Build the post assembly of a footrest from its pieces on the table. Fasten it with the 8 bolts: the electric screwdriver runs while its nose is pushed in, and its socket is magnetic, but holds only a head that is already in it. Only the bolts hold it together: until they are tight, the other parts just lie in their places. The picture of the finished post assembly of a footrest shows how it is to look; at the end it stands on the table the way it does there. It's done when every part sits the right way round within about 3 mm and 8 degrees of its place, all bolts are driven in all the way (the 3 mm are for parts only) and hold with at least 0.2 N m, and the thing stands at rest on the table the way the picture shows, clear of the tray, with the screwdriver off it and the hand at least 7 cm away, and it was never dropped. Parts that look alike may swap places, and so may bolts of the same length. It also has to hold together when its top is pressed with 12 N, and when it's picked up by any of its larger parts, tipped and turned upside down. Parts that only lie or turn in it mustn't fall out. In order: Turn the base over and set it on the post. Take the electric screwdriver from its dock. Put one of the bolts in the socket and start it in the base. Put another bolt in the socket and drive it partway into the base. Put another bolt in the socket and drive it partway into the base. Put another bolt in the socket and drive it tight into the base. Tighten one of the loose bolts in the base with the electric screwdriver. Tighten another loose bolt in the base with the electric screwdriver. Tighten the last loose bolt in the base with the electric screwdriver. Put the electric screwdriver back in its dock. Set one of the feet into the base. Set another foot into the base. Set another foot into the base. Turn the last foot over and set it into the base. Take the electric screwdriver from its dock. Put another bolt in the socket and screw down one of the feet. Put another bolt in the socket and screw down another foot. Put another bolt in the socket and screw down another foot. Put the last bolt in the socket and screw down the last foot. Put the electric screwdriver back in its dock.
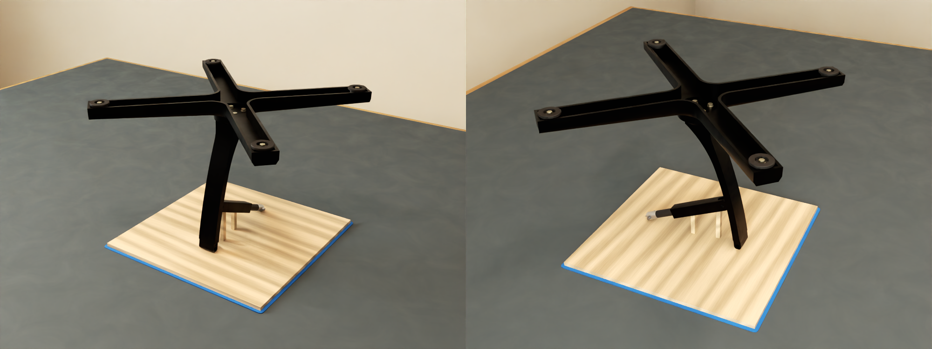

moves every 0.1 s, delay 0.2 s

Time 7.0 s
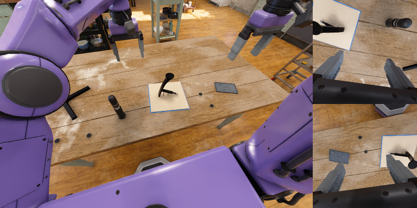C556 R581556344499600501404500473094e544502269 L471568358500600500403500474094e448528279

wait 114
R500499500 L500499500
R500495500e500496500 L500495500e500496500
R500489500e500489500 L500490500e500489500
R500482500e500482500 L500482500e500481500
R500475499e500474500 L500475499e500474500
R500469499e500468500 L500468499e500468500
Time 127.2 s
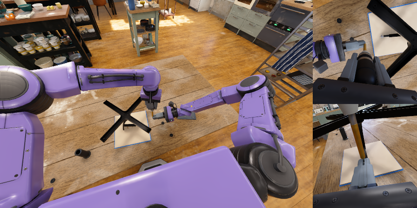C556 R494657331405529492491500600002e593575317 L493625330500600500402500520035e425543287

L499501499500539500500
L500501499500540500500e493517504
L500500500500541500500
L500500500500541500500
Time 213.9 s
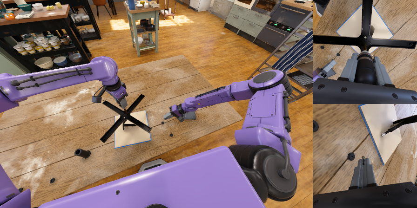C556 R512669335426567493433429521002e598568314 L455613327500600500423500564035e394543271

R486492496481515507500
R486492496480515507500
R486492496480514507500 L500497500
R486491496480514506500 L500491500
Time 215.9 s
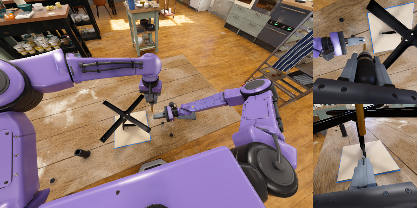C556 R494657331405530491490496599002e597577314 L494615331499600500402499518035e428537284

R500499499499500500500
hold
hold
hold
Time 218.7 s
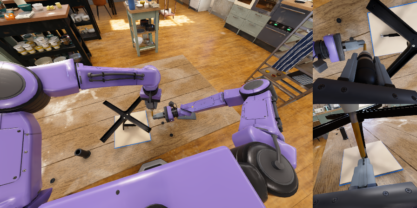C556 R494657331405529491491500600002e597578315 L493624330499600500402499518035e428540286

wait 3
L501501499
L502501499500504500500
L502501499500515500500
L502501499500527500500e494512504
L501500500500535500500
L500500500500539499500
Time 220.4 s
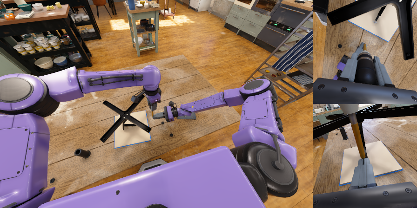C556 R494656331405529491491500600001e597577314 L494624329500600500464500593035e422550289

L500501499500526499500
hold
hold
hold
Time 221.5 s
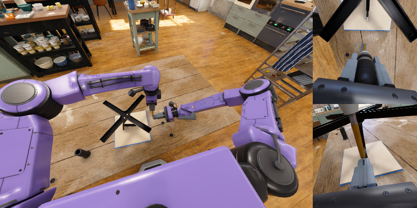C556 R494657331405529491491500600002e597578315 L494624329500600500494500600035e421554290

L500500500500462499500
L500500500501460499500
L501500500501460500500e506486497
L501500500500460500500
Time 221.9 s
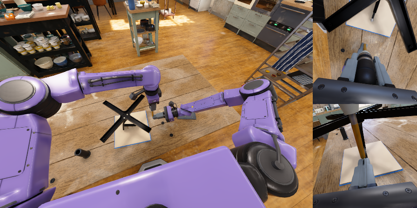C556 R494656331405529491491500600002e597578315 L494624329500600500456500590035e423550289

L501500500500459500500
L500500500500459499500
L500500499501459499500e506486495
L500500499501460500500
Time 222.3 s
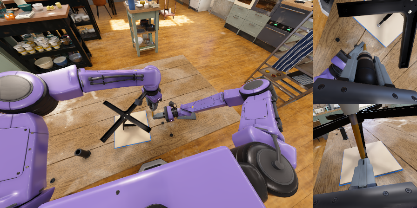C556 R494657331405529491491500600002e597578314 L494625330499600500421500562035e425545288

L500500499501461500500
L500500500500471499500
L500500500500483499500
hold
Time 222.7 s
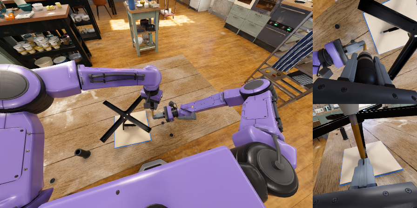C556 R494656331405529491491500600001e597578315 L494624330499600500403499524035e428540286

hold
hold
L500500499500500500500
hold
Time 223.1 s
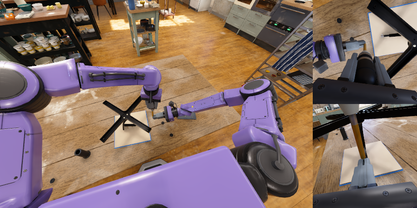C556 R494656331405529491491500600002e597577314 L494624330500600500402500518035e428539286

hold
hold
L500500500500506500500
L500500500500518500500e494510504
L500500500500529500500
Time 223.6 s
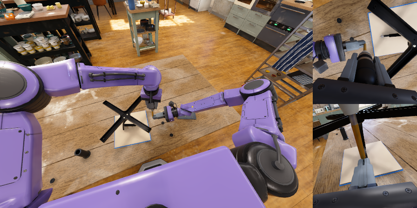C556 R494656331405529491491500600002e597577314 L494624330499600500402499519035e428539286

L499501500500536500500
L499501500500539499500
L499500500500540500500e490517505
L500500500500541500500
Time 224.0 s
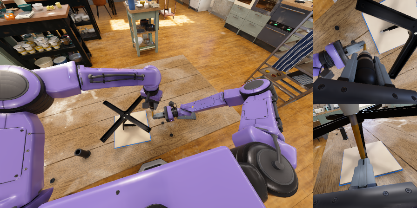C556 R494656331405529491491500600001e597578314 L494624330500600500417500556035e426544287

L500500500500541500500
L500500500500541500500
L500499500500540500500e492516504
L500499500500540500500
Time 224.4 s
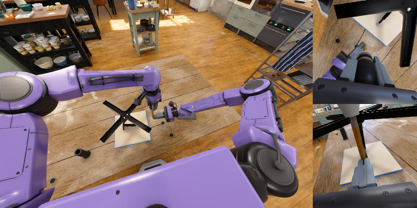C556 R494656331405529491491500600001e597578314 L494625329500600500446500584035e423549289

L500499500500540500500
L499499500500535500500
L500499500500523500500
hold
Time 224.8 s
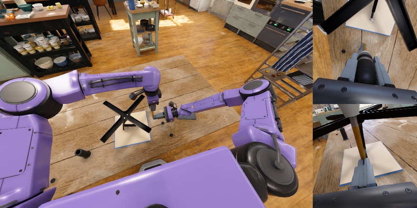C556 R494657331405529491491500600001e597578315 L494625329500600500487500599035e422554290

L500499499501504500500
hold
hold
hold
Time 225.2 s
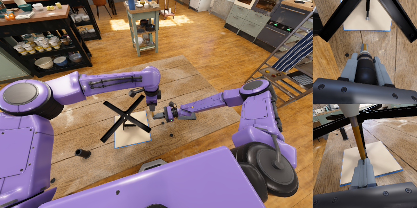C556 R494657331405529491491500600002e597578315 L493625329500600501497499600035e421555290

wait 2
L500500500
L500501500e499505500
hold
R500499500500500500515
R500499500500500500511
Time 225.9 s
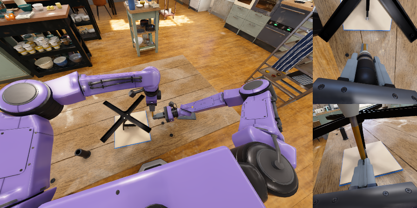C556 R494656331405529491491500600002e597578315 L494625329500600501497499600035e421555290

hold
hold
R500500499
hold
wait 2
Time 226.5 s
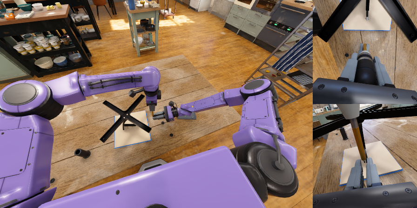C556 R494656331405529491491500600013e597577314 L494625329500600501497499600035e421555290

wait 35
L500494500
L500486499
L500470499
L499454498
R509498500499500500500 L495443498500497500500e496472490
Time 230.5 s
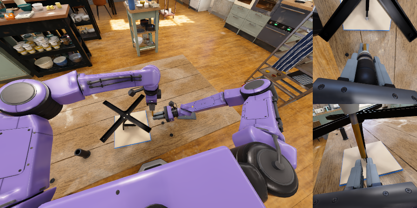C556 R494656330405529491491500600013e597577314 L493620329500600501497499600035e421553289

R520496501497501498500 L489440497500494500500
R526499504493503494500 L480453496499488500500
R525504506488504490500 L473470495500482500500
R520510507484506487500 L467486493499478500500
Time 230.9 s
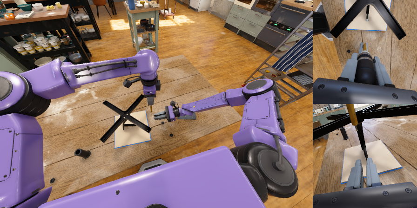C556 R500656331406532492493504600013e599575313 L490603329500600501489499599035e418544286

R517514508482507485500 L463495492500477500500e471489482
R516516508482508484500 L462498491500476500500
R517516508482509483500 L462499491500476500500
R518516508482510483500 L463499491499476500500
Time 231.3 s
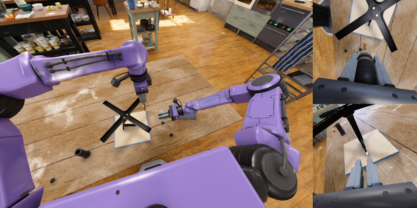C556 R505660333410543491501522598013e598569314 L480601327500600501467499594035e410539280

R519515508483511484500 L463499491499476500500e474494480
R519514509483511484500 L463499492499476500500
R519514509484512484503 L463500492500476500500
R520513509484512483500 L466501493500478500500
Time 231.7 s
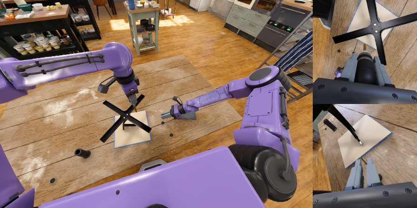C556 R511665336418557491517539590013e593563316 L468601324500600500443500582035e401537273

R522512507485513483500 L471503493500481500500
R523511507485514483496 L479505495500486501500
R524510507486515484500 L486508497500491501500e491504494
R524510508487515484500 L493507498
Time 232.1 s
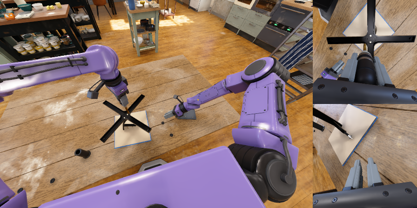C556 R519669339430571491540550577012e587556319 L458603322500600501426500567035e395536267

R525510509487516484500 L496505499
R525508509488516484500
R525507508488516484500
R526506508489517484503
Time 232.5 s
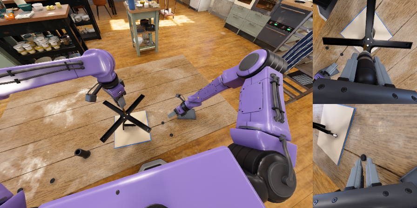C556 R526672341440579491559552562012e579551320 L456604322499600501424499565035e394537267

R526506508490517484500
R527505508490518483495
R527503508491518483500
R527502509492519484500
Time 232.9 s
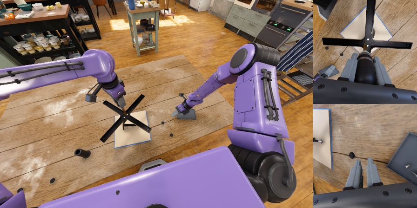C556 R535674344454589491580545541010e569547321 L456605322499600501424499565035e393537267

R528501509493519484500
R529500509494519484500
R530499509494519484500
R531499509495520484500
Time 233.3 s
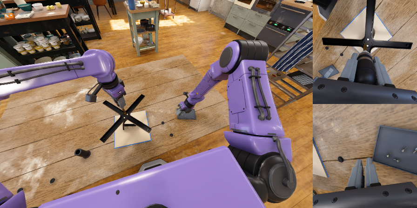C556 R543674346467594491591534522010e559544321 L456605322499600501424499565035e394537267

R531498508496520484500
R531498507497520484500
R531497507497520484500
R530504507498520485500
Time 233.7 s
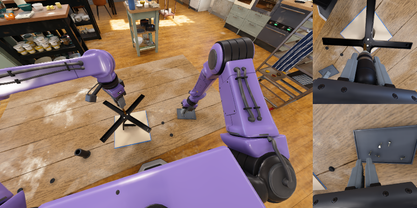C556 R555674349484598492599516496010e549543320 L456605322499600501424499565035e394537267

R527513507499519486500
R521521506500514489500
R513524503500508493500
R506521501
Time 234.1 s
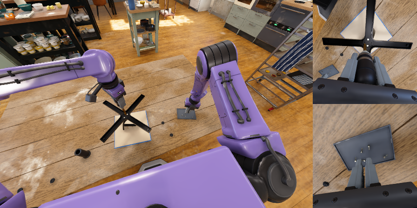C556 R563677351496600492597502477010e542548321 L456604322499600501424499565035e394537267

R502516500
R501510500
hold
hold
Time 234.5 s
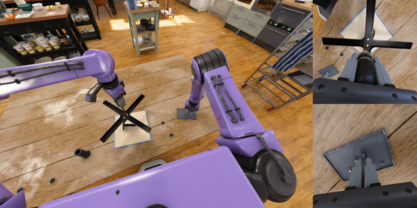C556 R564683351498600492597500475010e541554322 L456604322499600501424499565035e393537267

hold
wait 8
L500502500
L501508500
L501512500
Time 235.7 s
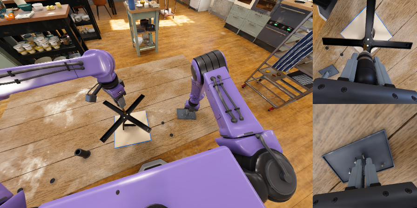C556 R564683351498600492597500475010e541554323 L456605322499600501424499565035e393537267

L501513500
L500511499
L500508499
L500505499
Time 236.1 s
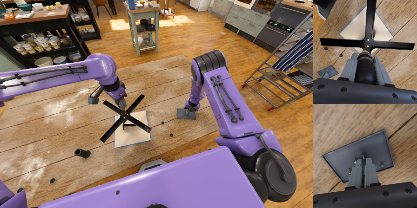C556 R564683351498600492597500475010e541554323 L456609322499600501424499565035e394538268

hold
hold
hold
hold
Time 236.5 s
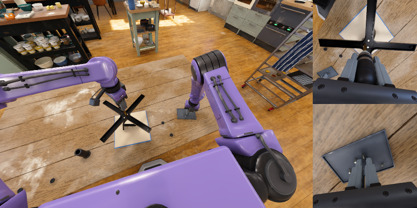C556 R564683351498600492597500475010e541554323 L456610322499600501424499565035e393539268

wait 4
L500500500
L500502500
L500503500
L500504500
L500504500
L500504499
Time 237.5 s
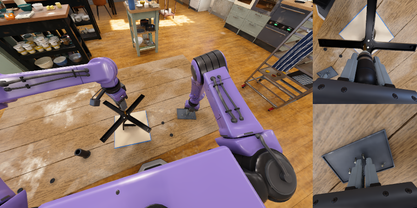C556 R564683351498600492597500475010e541554323 L456611322499600501424499565035e393539268

L501504500
L500503500
L500503500
L500504499
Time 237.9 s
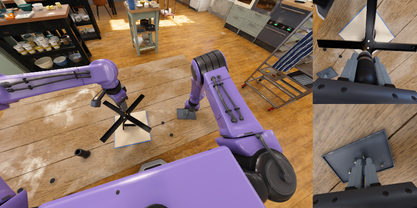C556 R564683351498600492597500475010e541554323 L456613322499600500424499565035e394540269

L500505499
L500505499
L500499500
hold
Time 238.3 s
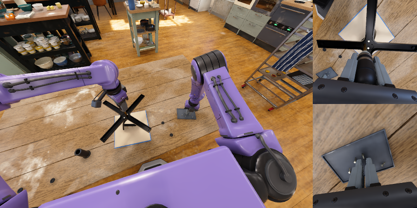C556 R564683351498600493597500475010e541554323 L456613322499600501424499565035e393540269

hold
hold
hold
hold
